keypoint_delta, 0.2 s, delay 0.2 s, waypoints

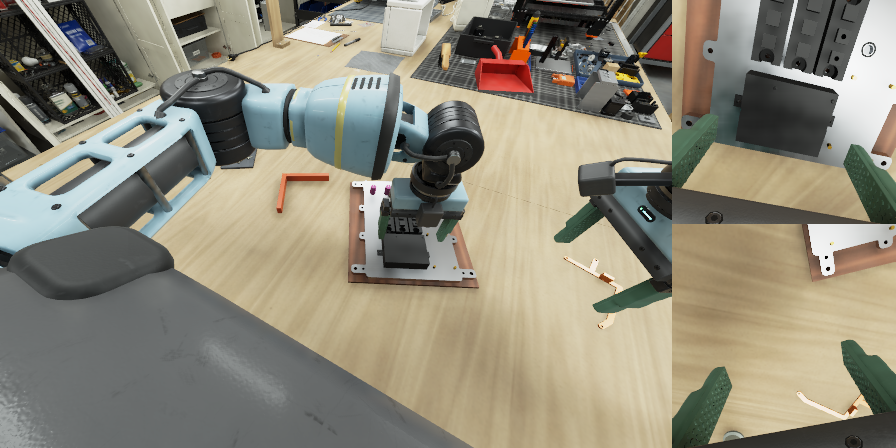R 328 294 157, 0 100 0, 6 0 100, 91. L 146 395 285, 0 100 0, 100 0 -5, 104. Base. Head 28 52. Camera 493, 0 79 61, 100 0 0

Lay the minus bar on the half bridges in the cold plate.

R499499499500500501500498501 L501500500499499501499499501 B507514500 E500500
